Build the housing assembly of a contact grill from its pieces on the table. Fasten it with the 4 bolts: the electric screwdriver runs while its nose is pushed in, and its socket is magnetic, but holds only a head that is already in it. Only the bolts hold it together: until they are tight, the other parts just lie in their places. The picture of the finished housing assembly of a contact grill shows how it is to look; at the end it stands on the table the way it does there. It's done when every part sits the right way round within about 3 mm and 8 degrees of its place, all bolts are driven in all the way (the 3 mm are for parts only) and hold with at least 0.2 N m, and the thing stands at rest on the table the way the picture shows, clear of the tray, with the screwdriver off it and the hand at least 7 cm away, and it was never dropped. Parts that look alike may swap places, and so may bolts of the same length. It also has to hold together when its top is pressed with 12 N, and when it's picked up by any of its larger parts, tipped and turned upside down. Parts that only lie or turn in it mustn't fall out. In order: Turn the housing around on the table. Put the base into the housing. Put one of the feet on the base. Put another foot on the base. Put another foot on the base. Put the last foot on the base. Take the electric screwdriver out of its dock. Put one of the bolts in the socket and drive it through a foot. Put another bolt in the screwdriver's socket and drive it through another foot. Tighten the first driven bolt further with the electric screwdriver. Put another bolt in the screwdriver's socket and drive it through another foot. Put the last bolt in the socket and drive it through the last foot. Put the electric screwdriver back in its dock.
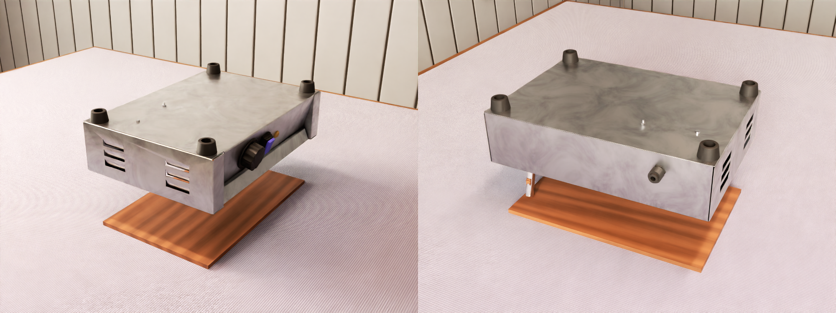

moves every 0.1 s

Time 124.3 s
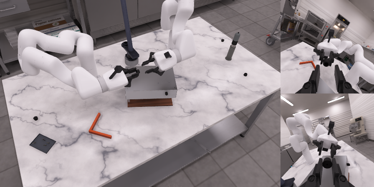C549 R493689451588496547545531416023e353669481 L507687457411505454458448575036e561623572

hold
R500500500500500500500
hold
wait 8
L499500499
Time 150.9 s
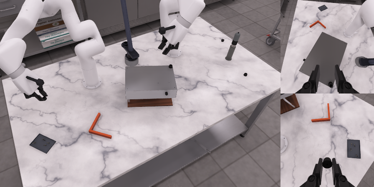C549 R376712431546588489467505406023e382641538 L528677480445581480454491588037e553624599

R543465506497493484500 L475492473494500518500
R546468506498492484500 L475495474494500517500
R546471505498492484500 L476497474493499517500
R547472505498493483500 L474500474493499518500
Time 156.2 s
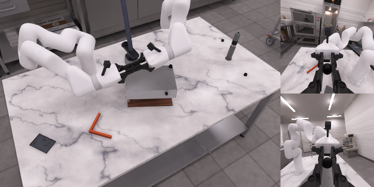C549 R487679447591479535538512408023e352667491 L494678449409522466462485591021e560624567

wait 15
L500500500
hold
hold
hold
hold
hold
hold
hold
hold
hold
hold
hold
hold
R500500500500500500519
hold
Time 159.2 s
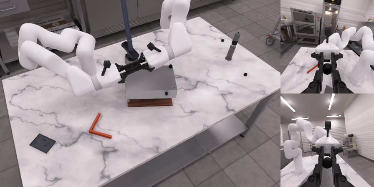C549 R487679447591479535538512408023e352667491 L494678449409522466462485591020e560624567

hold
hold
hold
hold
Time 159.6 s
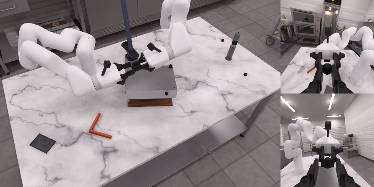C549 R487679447591479535538512408042e352667491 L494678449409522466462485591020e560624567

R499500499500500501500
R497501499499500503500
R494502498497500505500 L501500500
R490504497495499509500 L504501501501500498500
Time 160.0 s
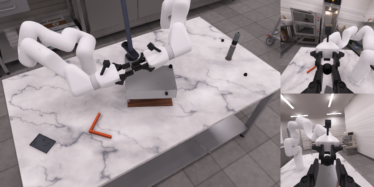C549 R485680446592485535537512408042e352665493 L494678449409522466462485591020e560624567

R487504495494499513500 L508501501502501495500
R487505493493499515500 L512501502503501492500
R486505492493499516500 L516504503504501489500
R486505493493499517500 L520507505505501486500
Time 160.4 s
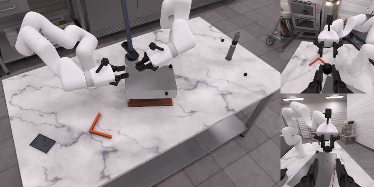C549 R479682443593509536535510407042e356655501 L500680450412536468461486591020e560624569

R487505493492499516503 L522509505505502485500
R488505493492499516503 L524510504505502484500
R488506493493499516503 L524511504505502484500
R489505494492499516497 L525512503505501483500
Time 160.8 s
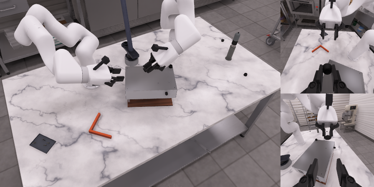C549 R474685440587535535534508406045e362648507 L510684453422557474461488591020e561623571

R490505494492499515500 L525515503506501483500
R492505494493499515500 L524516504506502484500
R492505493493499515500 L525516503505502484500
R493504493493499516500 L526517501504502484500
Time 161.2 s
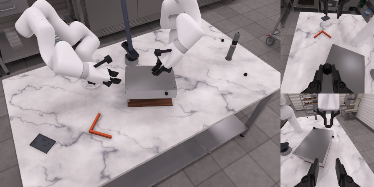C549 R470687437576557530534505406040e368642510 L521691454438576481460490591020e561624571

R493503493493500515500 L525518502505502484500
R495503494492499515500 L525518503505501484500
R495504495493499515500 L523517503504501484500
R496503497493499514500 L522517503504501483500
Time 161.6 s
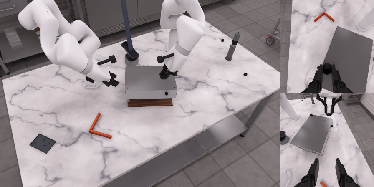C549 R468688435561576523534502406040e374637512 L531699455457589488460493591020e562624568

R495502497494500511500 L522516503504502483500
R497501497496500507500 L521517503505502484500
R498501498498500505500 L521518502505501484500
L519517501504501483500
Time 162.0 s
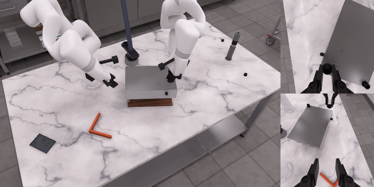C549 R467688434553582519534500406040e377635513 L541706456479598495460496592020e562625565

L517516501504502484500
L514515502503502486500
L512510501502501489500
L506507501502501493500
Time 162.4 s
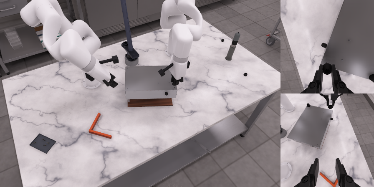C549 R467688434553582519534500406040e377635513 L547712457498600500462499592020e562626561

L504505501501500496500
hold
hold
hold
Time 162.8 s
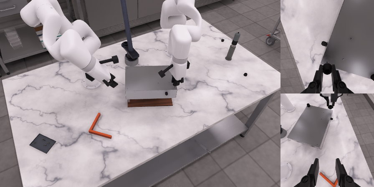C549 R467689434553582519534500406040e377635513 L547713457500600501462499592020e561626560

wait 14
L500501500
L500503500
L500505500
L500505499
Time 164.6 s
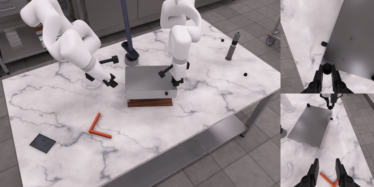C549 R467689434553582519534500406040e377635513 L547714457500600501462499592020e561627560

L500504499
L500504500
L500504500
L501505500
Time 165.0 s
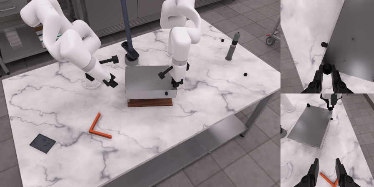C549 R467689434553582519534500406040e377635513 L547716457500600501462499592020e561627559

L501505500
L501505500
L500504500
L500503501
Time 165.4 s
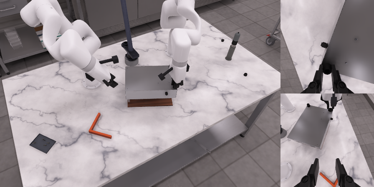C549 R467689434553582519534500406040e377635513 L548718457500600501462499592020e562627559

hold
L499501500
hold
L499502500
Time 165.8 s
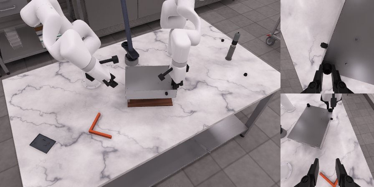C549 R467689434553582519534500406040e377635513 L548719457500600501462499592020e562627559

L500501500
L501502501
L500500500
hold
L500500500
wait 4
L500500500500500500516
L500500501
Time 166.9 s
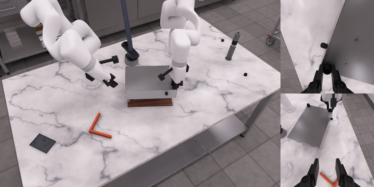C549 R467689434553582519534500406040e377635513 L547719457500600501462499592021e562627559

hold
hold
hold
hold
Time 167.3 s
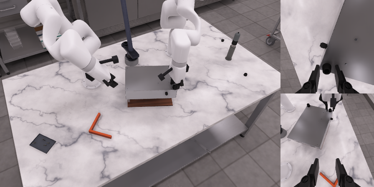C549 R467689434553582519534500406040e377635513 L547719457500600501462499592037e562627559

hold
L500497499
L500493499
L500487499
L500482500
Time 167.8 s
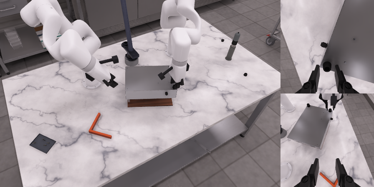C549 R467689434553582519534500406040e377635513 L547716457500600501462499592037e561627560

L500480501
L500482501
L500487500
L500491499
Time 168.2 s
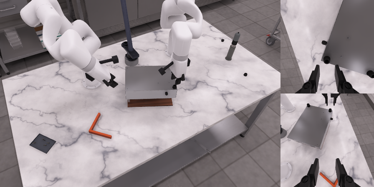C549 R467689434553582519534500406040e377635513 L547708457500600500462500592037e561626562

hold
hold
hold
hold
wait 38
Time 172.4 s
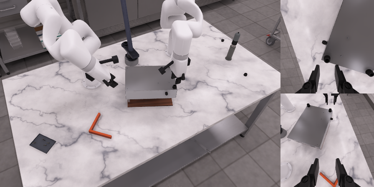C549 R467689434553582519534500406040e377635513 L547707457500600501462499592037e561626562

L502499502
L507498504500499500500
L515496508500497500500
L524496513500496500500
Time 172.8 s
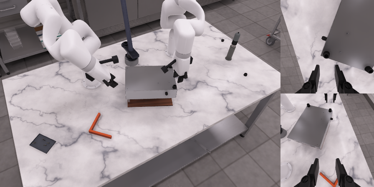C549 R467689434553582519534500406040e377635513 L551707459500600501460499592037e562625564

L534497517500496500506
L541501519500495500500
L546504520500494500500
L546506522500495500500
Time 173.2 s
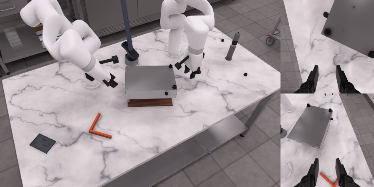C549 R467689434553582519534500406040e377635513 L570707468500600500453500588043e563623572

L545508524501495500500
L544511524501495500500
L542512521500496500500
L544513520500496500500
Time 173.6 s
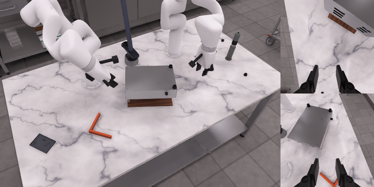C549 R467689434553582519534500406040e377635513 L588712479500600501447499585043e563622578

L544512519500496500500
L543511519500496500500
L544513521500495499500
L543514523500495499500
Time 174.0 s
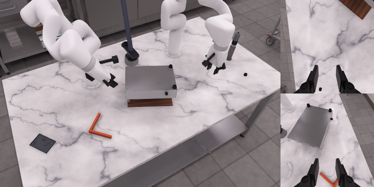C549 R467689434553582519534500406040e377635513 L607717487500600501441499581043e565622579

L544515524500496500500
L546516523500496500500
L543517521500496500500
L542516521500495499500
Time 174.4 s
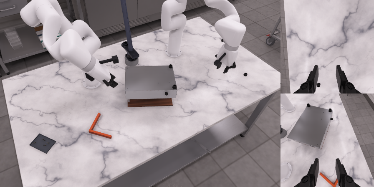C549 R467688434553582519534500406040e377635513 L623723496499600501437499578043e568623578

L545516522500495499500
L542515519500496500500
L544517520500496500500
L544517521499495500500
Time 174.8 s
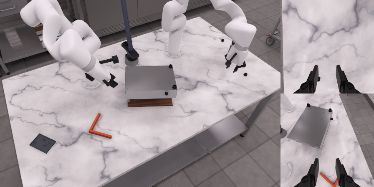C549 R467688434553582519534500406040e377635513 L645731507499600501431499573043e574624572

L542517520499495499500
L543517520500495499500
L541518519500496500500
L540517518500496500500
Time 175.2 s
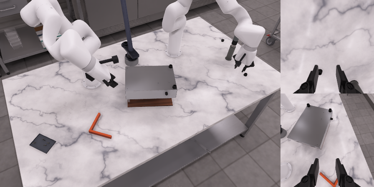C549 R467688434553582519534500406040e377635513 L663739515499600500426499568043e582628566

L538518518500495499500
L535518519500495499500
L530516517500496499500
L525514512500496500500
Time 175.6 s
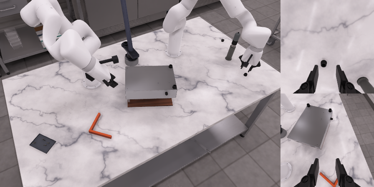C549 R467689434553582519534500406040e377635513 L677746523499600501422499563043e592633561

L518511508
L511506505499498500500
L506502501499499499500
hold
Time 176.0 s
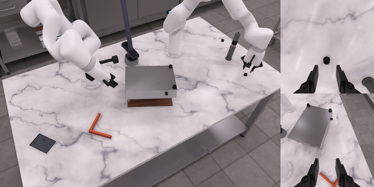C549 R467689434553582519534500406040e377635513 L681749525499600500421499561043e596636560

L500500499
hold
hold
L500500500
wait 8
L500502500
L500504500
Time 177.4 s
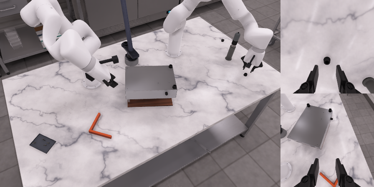C549 R467689434553582519534500406040e377635513 L681749525500600500421500561043e596636560

L501509500
L501514501
L500518501
L500517500
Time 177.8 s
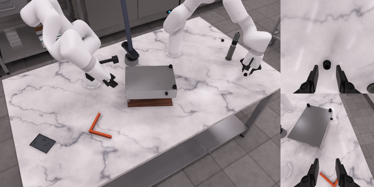C549 R467688434553582519534500406040e377635513 L681755525499600500421499561043e598638558

L500513500
L500509500
L500505500
hold
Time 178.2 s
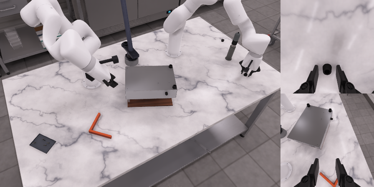C549 R467689434553582519534500406040e377635513 L681759525499600500421500561043e600639557

hold
hold
L500500499500500500460
L500500499500500500460
L500500500500500500460
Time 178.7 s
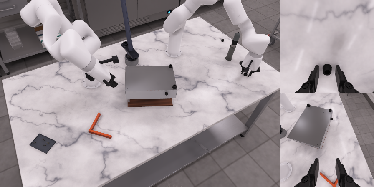C549 R467689434553582519534500406040e377635513 L681759525499600500421500561035e600639557

L500500500500500500461
hold
hold
hold
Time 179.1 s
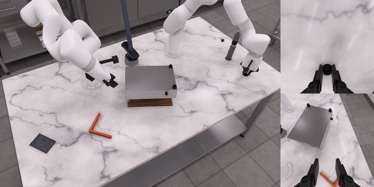C549 R467689434553582519534500406040e377635513 L681759525499600500421500561021e600639557

hold
hold
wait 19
L498498500
L493496499
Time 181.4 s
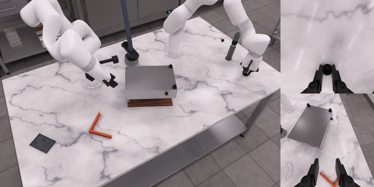C549 R467689434553582519534500406040e377635513 L681759525499600500421500561021e600639557

L484492497
L473488496
L464482496
L457480496
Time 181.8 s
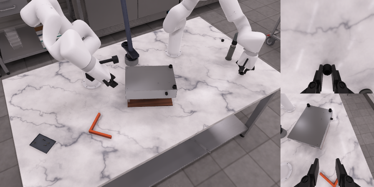C549 R467689434553582519534500406040e377635513 L672754523500600500421500561021e592633561

L452478496
L451478494
L451477494
L452478494
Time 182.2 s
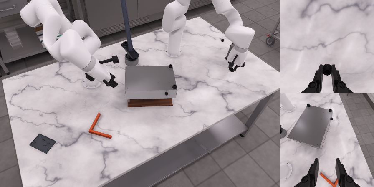C549 R467689434553582519534500406040e377635513 L649744520500600500421500561021e577625572

L454478495
L453479493
L453479493
L454480494
